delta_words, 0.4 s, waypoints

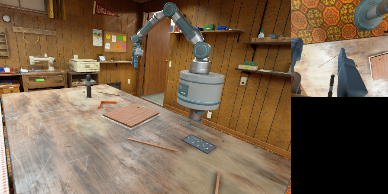R -84 171 1594, 0 100 0, 31 0 -95, 90. Base. Camera 1213, 2 28 96, 100 -7 0

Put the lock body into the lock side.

R right 0 B535386554
